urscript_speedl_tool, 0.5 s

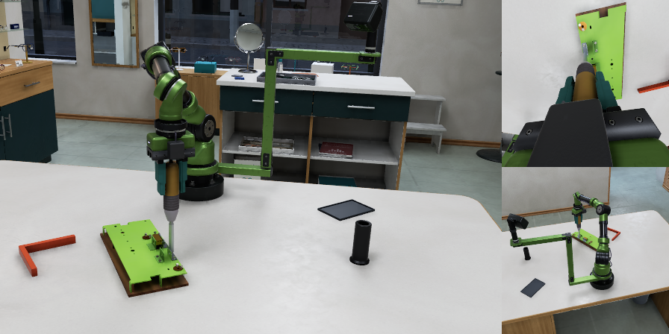R -161 415 1120, 0 100 1, -91 0 -42, 35. Camera 612, 1 31 95, 100 -4 0

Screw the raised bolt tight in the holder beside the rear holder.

speedl(in_tool([0.000, 0.000, 0.000, 0.00, 0.00, 0.00]), a=5)
rq_move(255)
